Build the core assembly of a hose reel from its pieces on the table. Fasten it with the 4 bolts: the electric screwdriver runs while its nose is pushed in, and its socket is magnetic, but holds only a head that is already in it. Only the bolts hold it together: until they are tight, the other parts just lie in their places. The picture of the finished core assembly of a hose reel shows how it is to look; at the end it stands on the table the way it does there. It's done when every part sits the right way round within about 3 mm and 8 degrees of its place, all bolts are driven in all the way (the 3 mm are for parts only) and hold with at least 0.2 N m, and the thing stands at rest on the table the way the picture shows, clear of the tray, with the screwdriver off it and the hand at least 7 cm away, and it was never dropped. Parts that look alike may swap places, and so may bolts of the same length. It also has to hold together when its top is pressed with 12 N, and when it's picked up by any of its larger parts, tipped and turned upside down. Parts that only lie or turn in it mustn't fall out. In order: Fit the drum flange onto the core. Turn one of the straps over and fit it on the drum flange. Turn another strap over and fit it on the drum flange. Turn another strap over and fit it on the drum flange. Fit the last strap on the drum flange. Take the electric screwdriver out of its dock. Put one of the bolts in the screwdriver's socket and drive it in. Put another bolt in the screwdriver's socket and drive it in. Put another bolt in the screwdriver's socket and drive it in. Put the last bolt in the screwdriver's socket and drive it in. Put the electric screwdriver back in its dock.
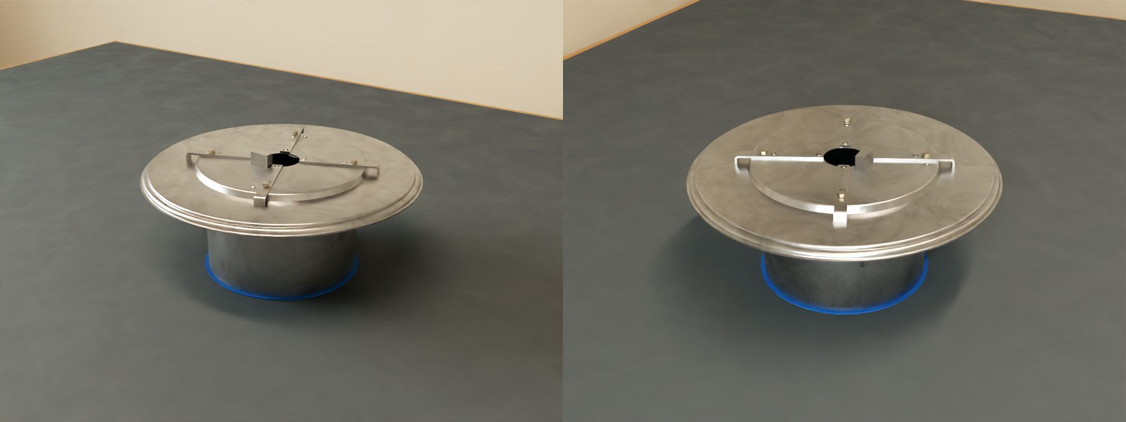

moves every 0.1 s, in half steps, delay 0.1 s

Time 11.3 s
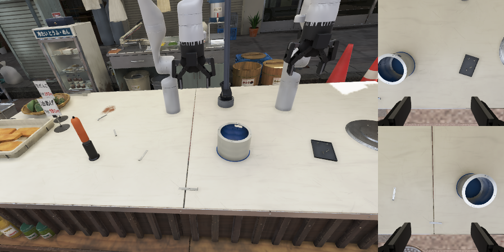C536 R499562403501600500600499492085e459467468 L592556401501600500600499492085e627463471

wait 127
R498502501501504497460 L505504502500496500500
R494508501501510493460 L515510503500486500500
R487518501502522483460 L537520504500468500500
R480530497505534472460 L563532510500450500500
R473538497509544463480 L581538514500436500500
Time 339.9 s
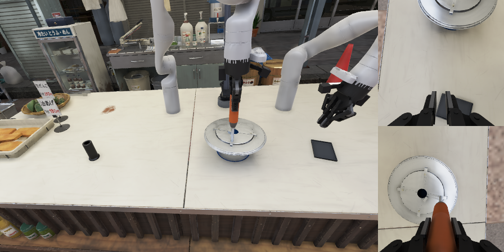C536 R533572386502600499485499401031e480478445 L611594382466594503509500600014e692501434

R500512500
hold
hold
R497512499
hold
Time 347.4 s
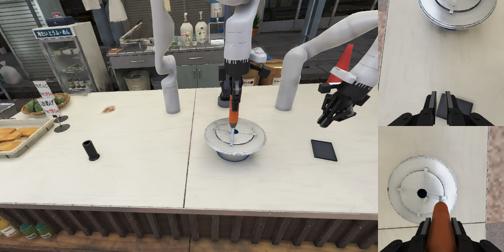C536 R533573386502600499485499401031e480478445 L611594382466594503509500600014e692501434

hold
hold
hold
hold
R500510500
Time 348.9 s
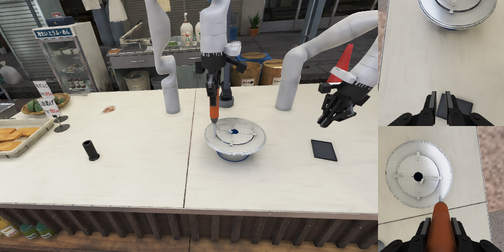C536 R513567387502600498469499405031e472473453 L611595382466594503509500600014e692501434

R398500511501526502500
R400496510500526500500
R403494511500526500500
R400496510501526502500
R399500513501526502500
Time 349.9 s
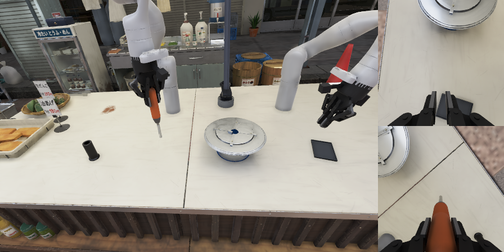C536 R460567393500600498428499431031e458466469 L611595382466594503509500600014e692501434

R404500513500526500500
R402498509500526500500
R402496509501526502500
R401500512501526502500
R401502512500526500500
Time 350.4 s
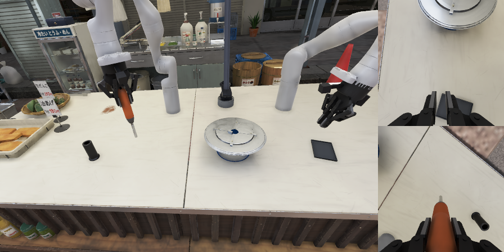C536 R434567396500600499413499450031e453466470 L611594382466594503509500600014e692501434

R398504511500526500500
R397502510498524501500
R402500509499524503500
R405500507501526502500
R406500509500526500500
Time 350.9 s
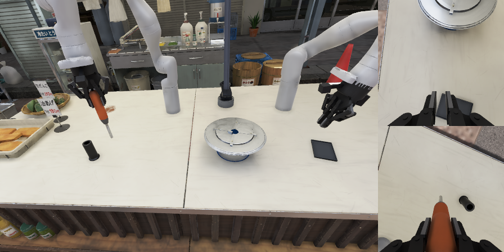C536 R407568399499600499404499471031e445468467 L611594382466594503509500600014e692501434

R403500511500526500500
R399498513500526500500
R410500512500524500500
R429510508498518501500
R455516505499512503500
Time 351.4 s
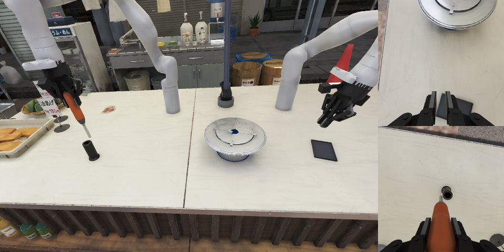C536 R382569402500600499400500494031e434473461 L611594382466594503509500600014e692501434

R476518502
R491512500
R498504501500500500500
hold
hold
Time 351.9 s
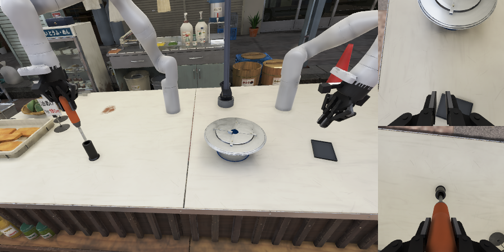C536 R378572402499600499400499498031e431475459 L611594382466594503509500600014e692501434

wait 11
R499504498
R499510498
R499520498
R501526497
R501536497
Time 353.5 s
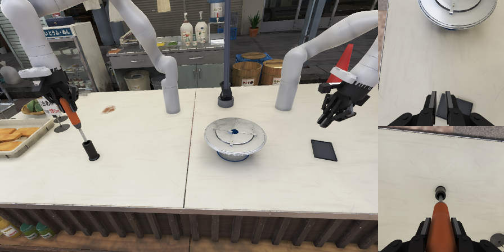C536 R377574402499600499400499498031e431476458 L611594382466594503509500600014e692501434

R500542500
R498542501
R498544501498502501500
R500544500
R500544500
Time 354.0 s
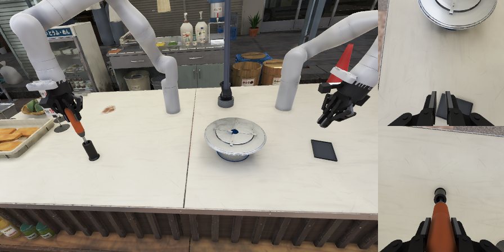C536 R377586402499600498400499499031e429478456 L611594382466594503509500600014e692501434

R499534498
R502524499
R502516499
R502514499
R502510499
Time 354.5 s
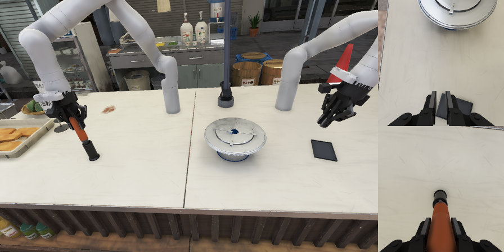C536 R377595401498600498400498499031e427479454 L611594382466594503509500600014e692501434

R499506498
R499502498
R499502498
hold
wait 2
R499502498498500501527
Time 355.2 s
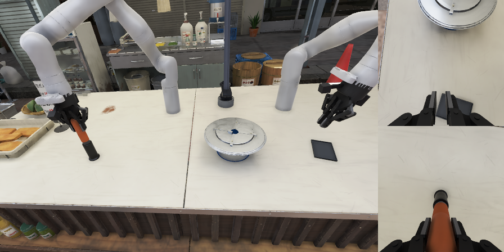C536 R378596402499600499400499499031e426480453 L611594382466594503509500600014e692501434

hold
hold
hold
R500498500
R499494498
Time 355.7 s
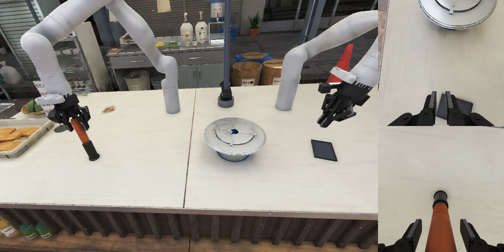C536 R378597401499600498400499499058e426480453 L611594382466594503509500600014e692501434

R499486498
R498472501
R499456503
R500444500
R501434497
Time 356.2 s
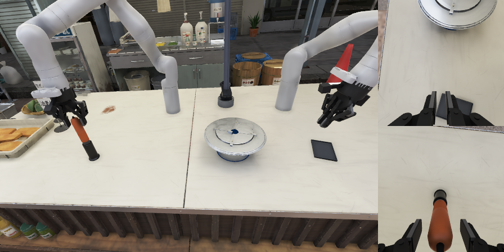C536 R377589401499600498400499499058e428479455 L611594382466594503509500600014e692501434

R501428497
R500434500
R498452501
R498472501
R498490501
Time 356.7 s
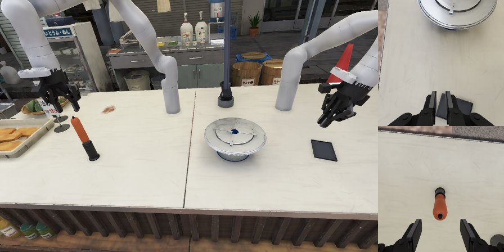C536 R377573401498600498400498499058e431476459 L611594382466594503509500600014e692501434

R499496498
hold
hold
hold
hold
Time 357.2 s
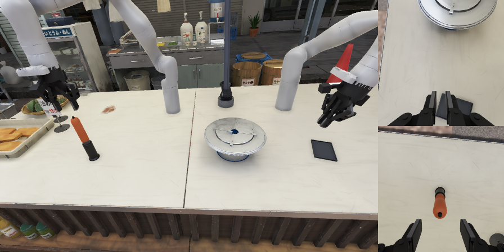C536 R377572401499600498400499499058e431476458 L611594382466594503509500600014e692501434

hold
hold
hold
hold
hold
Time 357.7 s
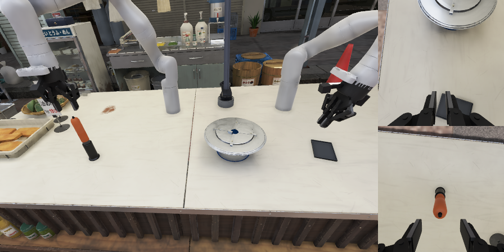C536 R377572401499600498400499499058e431476458 L611594382466594503509500600014e692501434

done
